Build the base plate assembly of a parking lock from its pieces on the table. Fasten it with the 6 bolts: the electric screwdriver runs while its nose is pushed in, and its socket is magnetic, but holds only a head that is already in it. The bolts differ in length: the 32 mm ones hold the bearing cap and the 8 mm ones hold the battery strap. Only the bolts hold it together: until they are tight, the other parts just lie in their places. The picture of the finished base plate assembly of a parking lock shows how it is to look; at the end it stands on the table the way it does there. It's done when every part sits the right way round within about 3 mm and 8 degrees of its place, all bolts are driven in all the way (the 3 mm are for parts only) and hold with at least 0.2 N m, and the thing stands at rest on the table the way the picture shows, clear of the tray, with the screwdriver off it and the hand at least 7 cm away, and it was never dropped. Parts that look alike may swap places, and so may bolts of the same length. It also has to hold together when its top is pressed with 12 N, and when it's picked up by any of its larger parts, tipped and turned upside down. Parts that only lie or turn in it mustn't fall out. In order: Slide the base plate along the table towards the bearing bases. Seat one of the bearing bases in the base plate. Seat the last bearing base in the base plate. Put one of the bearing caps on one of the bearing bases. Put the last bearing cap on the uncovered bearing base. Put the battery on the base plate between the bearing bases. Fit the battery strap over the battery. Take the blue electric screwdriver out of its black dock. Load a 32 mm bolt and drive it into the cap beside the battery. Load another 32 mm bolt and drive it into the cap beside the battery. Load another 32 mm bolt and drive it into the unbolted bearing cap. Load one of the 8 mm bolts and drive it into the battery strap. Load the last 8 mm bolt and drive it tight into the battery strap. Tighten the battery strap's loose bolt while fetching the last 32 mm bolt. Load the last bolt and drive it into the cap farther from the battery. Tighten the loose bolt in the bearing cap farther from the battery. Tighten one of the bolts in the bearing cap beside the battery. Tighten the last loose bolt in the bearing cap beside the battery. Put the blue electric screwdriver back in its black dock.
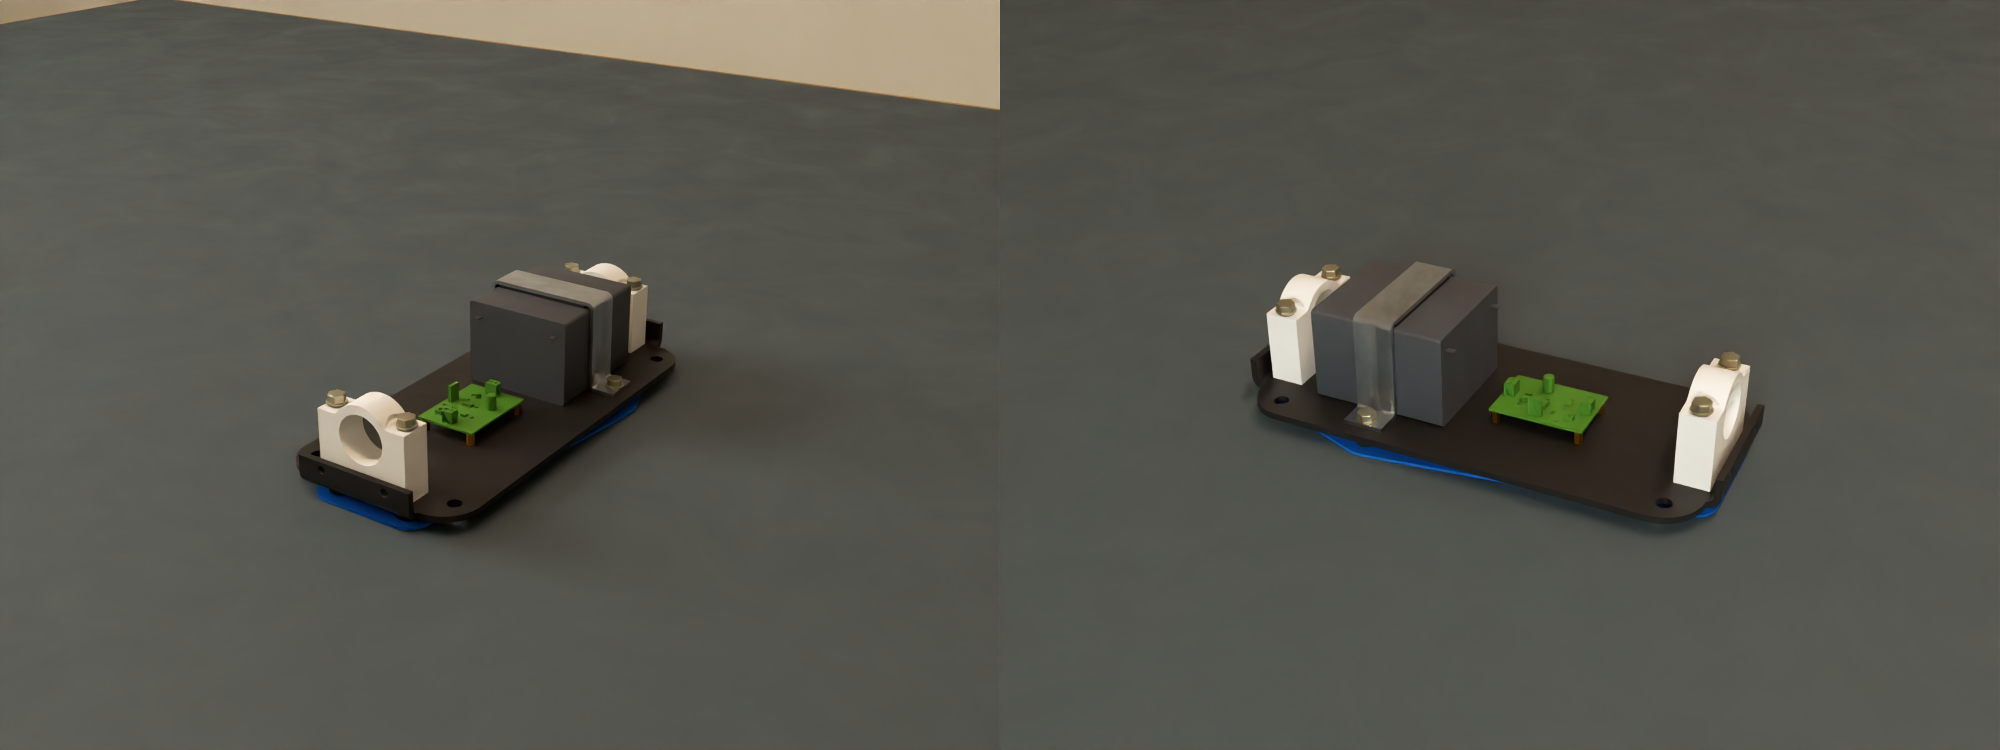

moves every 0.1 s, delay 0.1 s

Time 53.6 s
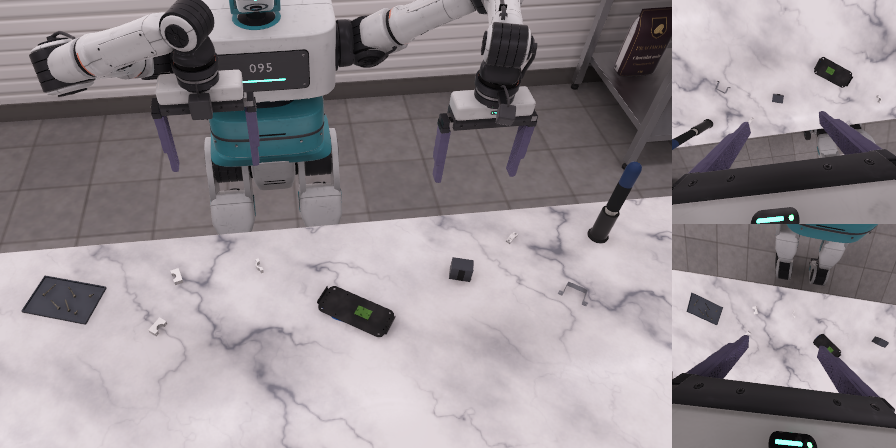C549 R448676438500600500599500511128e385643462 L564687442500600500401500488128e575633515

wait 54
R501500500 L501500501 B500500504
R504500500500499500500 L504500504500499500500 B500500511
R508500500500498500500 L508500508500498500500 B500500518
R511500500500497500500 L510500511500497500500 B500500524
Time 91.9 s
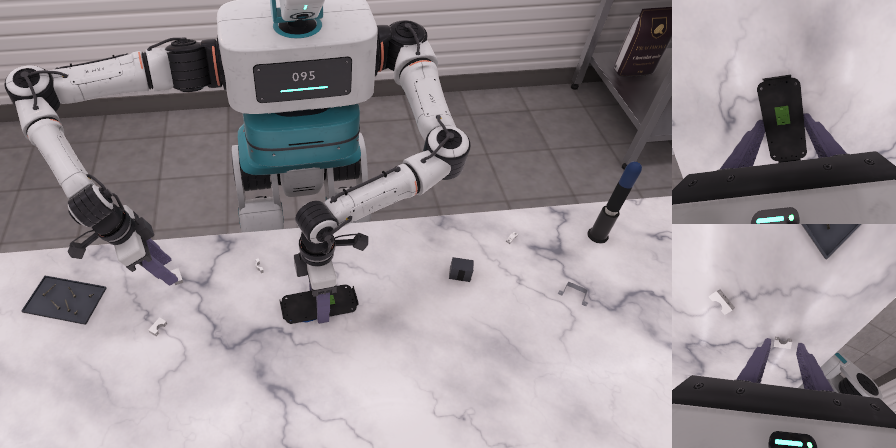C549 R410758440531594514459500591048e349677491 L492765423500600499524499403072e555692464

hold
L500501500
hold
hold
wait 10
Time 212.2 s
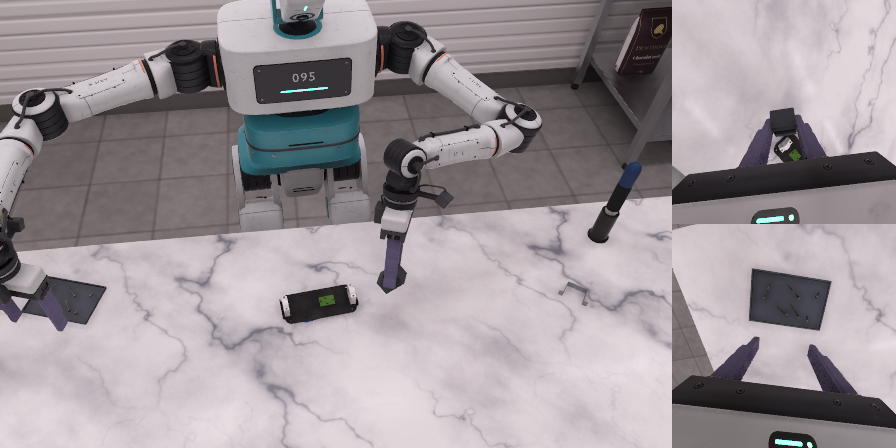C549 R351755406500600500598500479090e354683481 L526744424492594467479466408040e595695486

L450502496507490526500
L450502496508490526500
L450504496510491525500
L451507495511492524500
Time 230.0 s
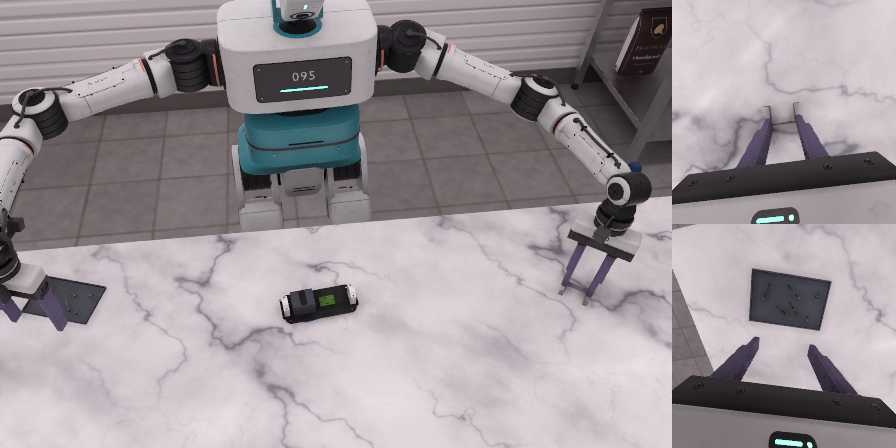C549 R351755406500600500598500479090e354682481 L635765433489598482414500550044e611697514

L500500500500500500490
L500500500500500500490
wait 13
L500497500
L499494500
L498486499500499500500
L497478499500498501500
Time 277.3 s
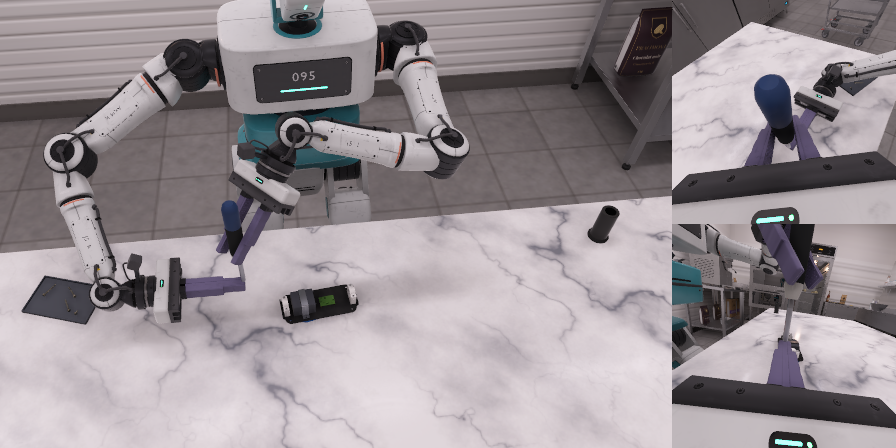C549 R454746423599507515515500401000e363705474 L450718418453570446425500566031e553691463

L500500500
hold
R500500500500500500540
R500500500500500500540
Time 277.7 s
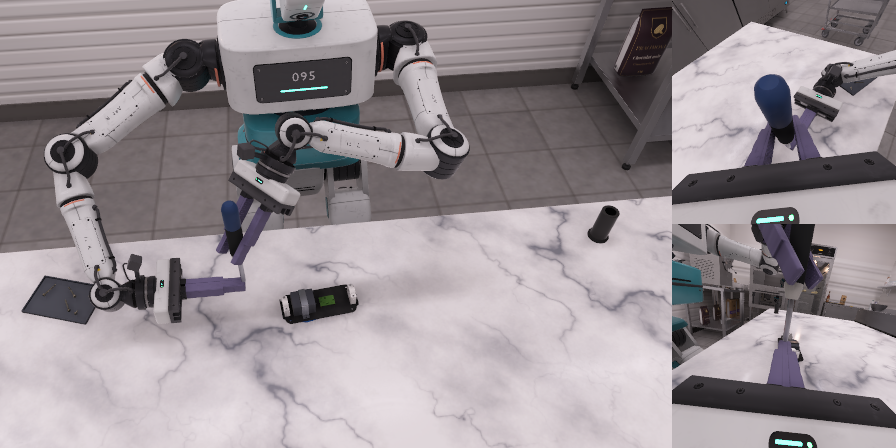C549 R454746423599507515515500401000e363706474 L450719418453570447425500566031e553691463

R500499500500500500540
R500499500500500500540
R499501501500500500540
R499501501500500500540
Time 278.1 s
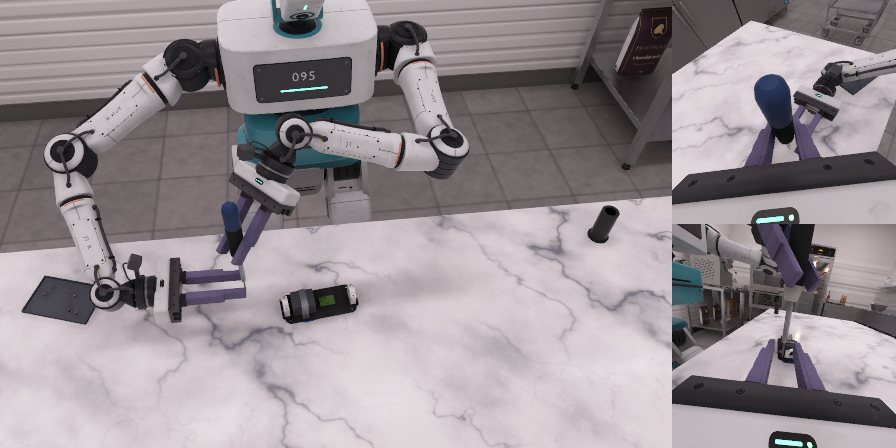C549 R454745423599507515515500401051e363706474 L450719418453570447425500566031e553692463

R500501500500500500523
hold
L500498500
L500496500
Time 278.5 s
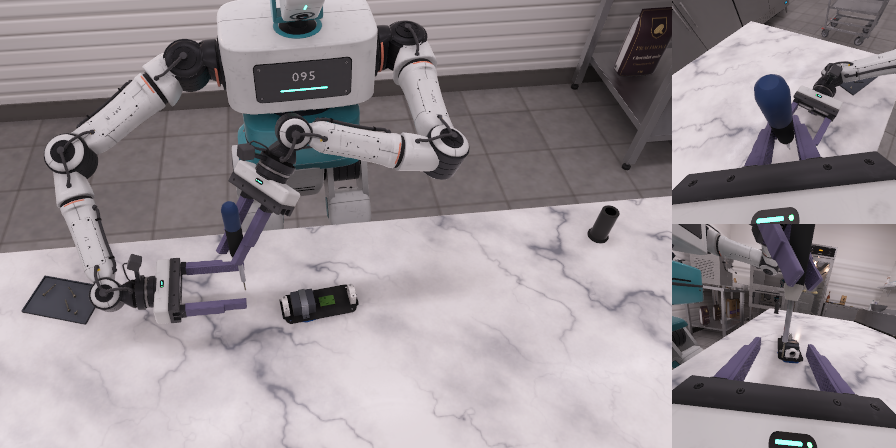C549 R454746423599507515515500401084e363706474 L450719418453570447425500566031e553692463

L501495500
L501496500
Le501496500
hold
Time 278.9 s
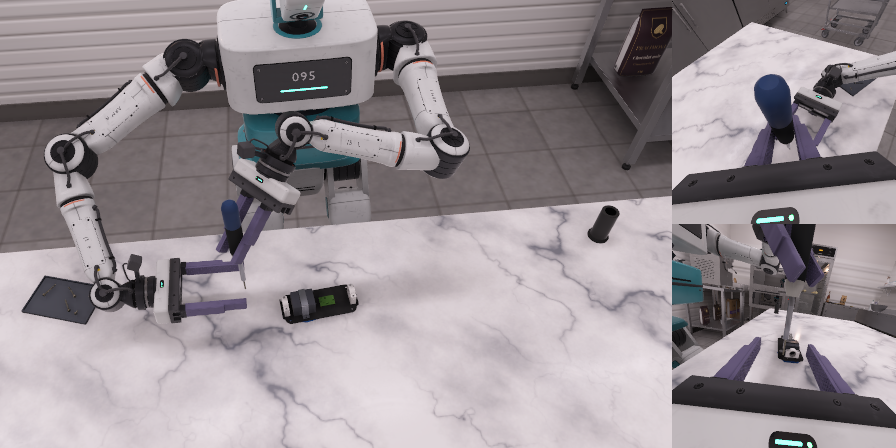C549 R454746423599507515515500401084e363706474 L450717418453570446425500566031e553690463

hold
L500500501
hold
hold
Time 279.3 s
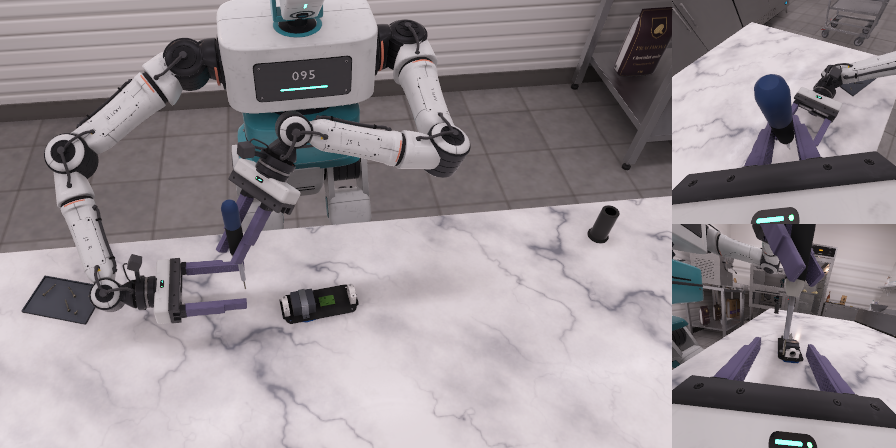C549 R454746423599507515515500401084e364705474 L450718418453570446425500566031e553690463

hold
hold
hold
hold
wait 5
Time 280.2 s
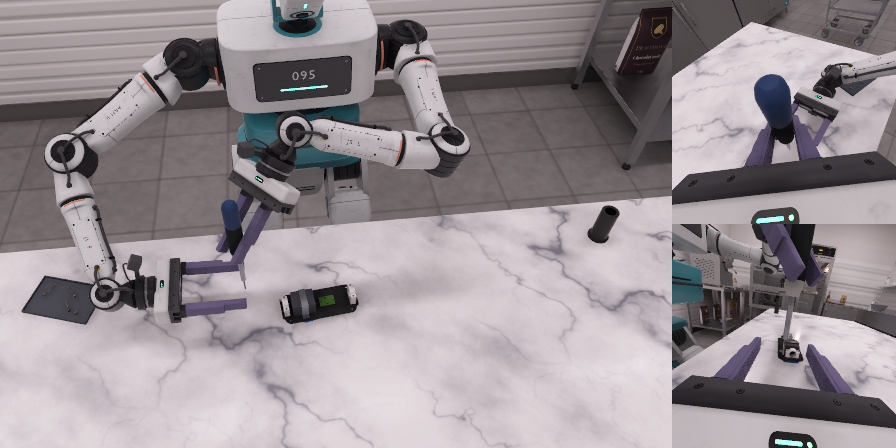C549 R454746423599507515515500401084e363705474 L450718418453570446425500566031e553690463

hold
hold
hold
hold
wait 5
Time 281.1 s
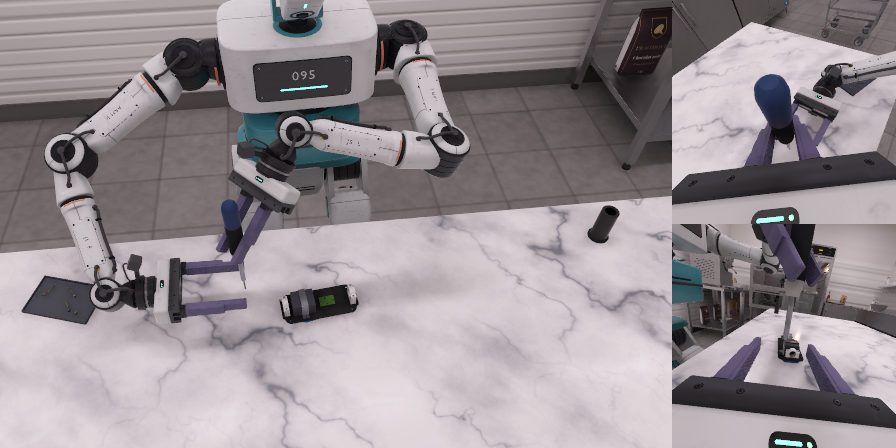C549 R454746423599507515515500401084e363705474 L450718418453570446425500566031e553690463

hold
hold
hold
hold
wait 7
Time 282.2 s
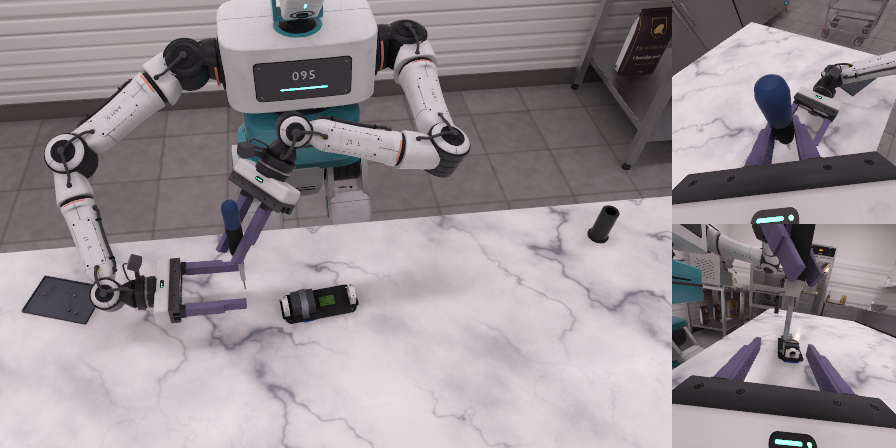C549 R454746423599507515515500401084e363705474 L450718418453570446425500566031e553690463

hold
hold
L503499499500501500500
L507499498
L516499495501504500500
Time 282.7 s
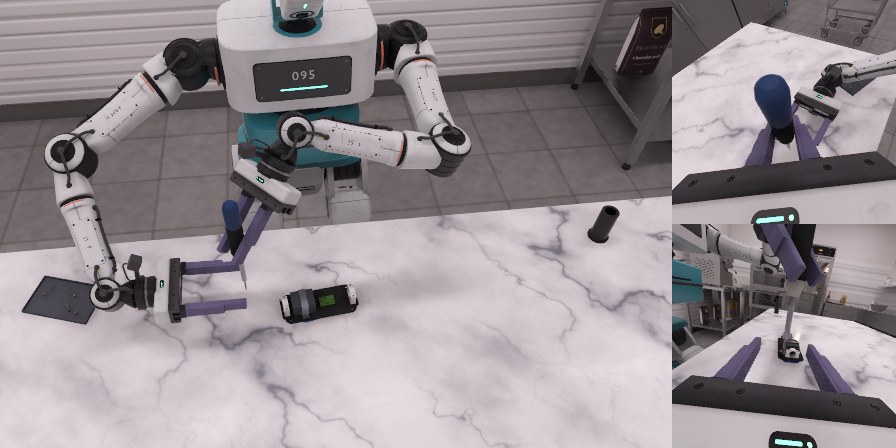C549 R454746423599507515515500401084e363705474 L452718418453570447425500566031e555690463

L525500491501507500500
L533502488500508500500
L537504488500508500500
L532507491500507500500
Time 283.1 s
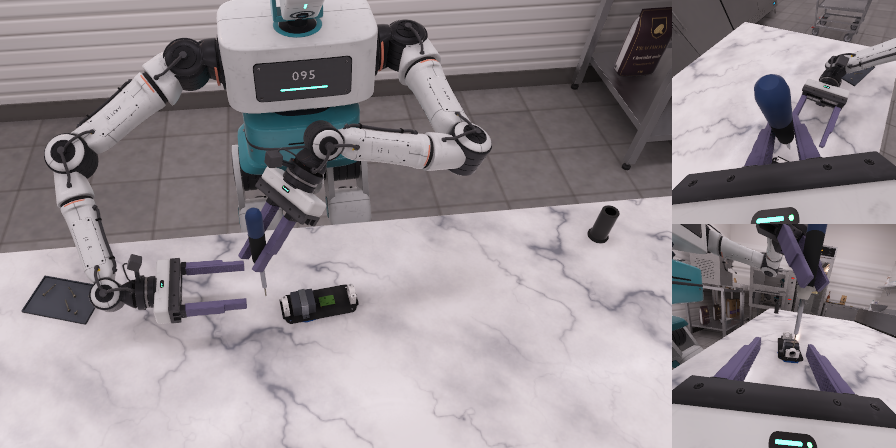C549 R454746423599507515515500401084e363705474 L463718414448571452432499574031e565692466

L522508493500505500500
L511508496
L504506499
hold
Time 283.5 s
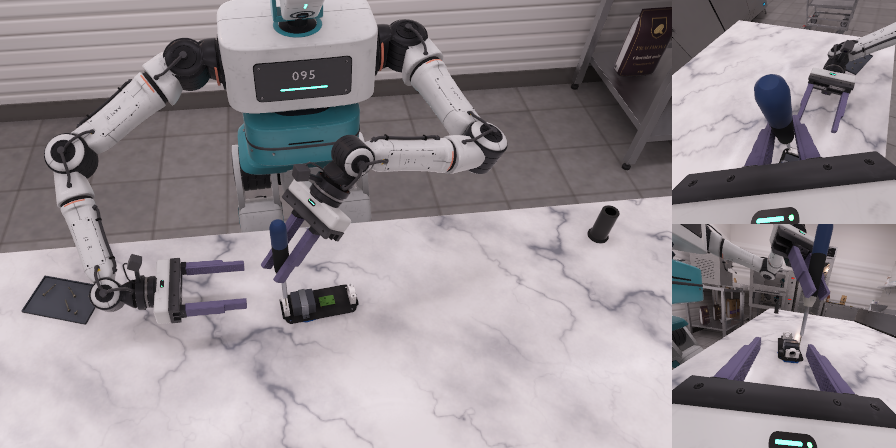C549 R454746423599507515515500401084e363705474 L471722411445571456437499578031e574695471

hold
hold
hold
hold
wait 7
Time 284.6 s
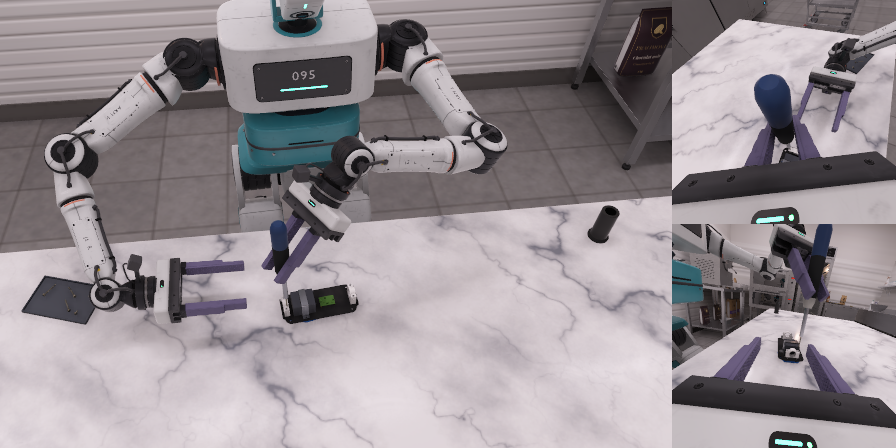C549 R454746423599507515515500401084e363705474 L471722411445571456437499578031e574695471

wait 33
L500500500
hold
L499502500
L499503500
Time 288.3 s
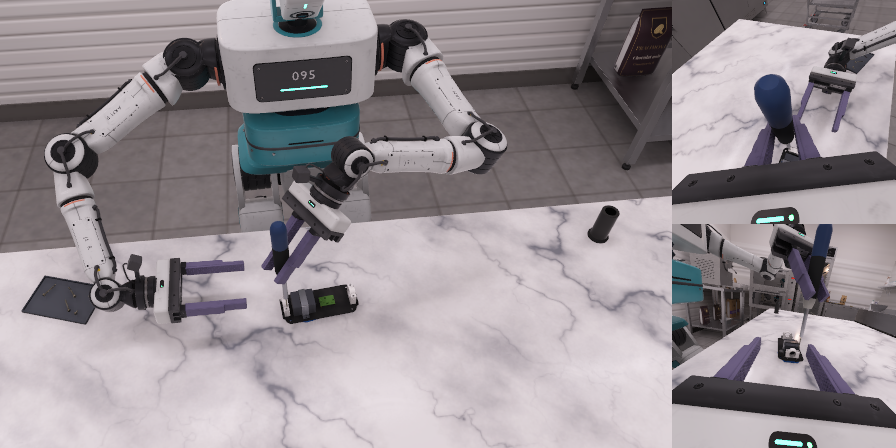C549 R454746423599507515515500401084e363705474 L471723411445571456437499578031e574695471

L500503500
L500501500
hold
hold
hold
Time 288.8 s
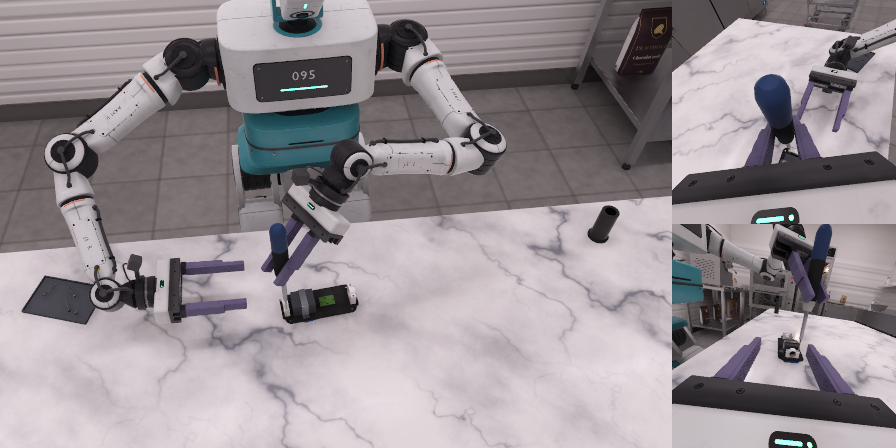C549 R454746423599507515515500401084e363705474 L471724411445571456437499578031e574696471

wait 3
L500501501
L500503501
L500503501
L500502501500501500500
L500502500
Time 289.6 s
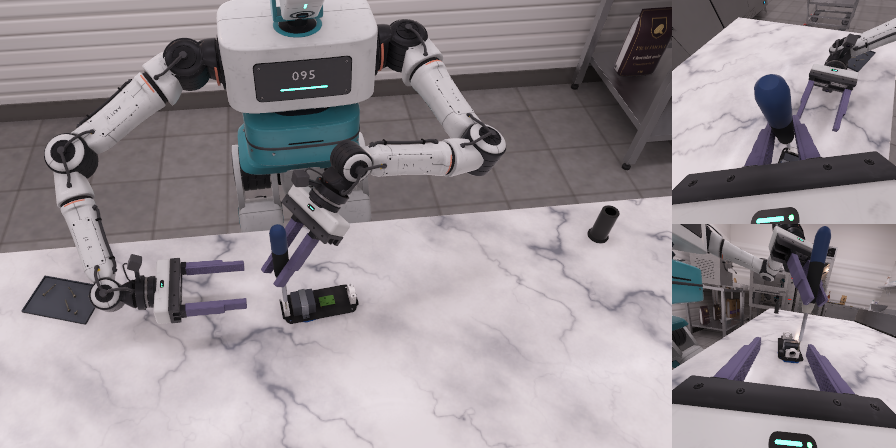C549 R454746423599507515515500401084e363705474 L471725411445571456437499578031e574697471

L500502500
L500501501
hold
hold
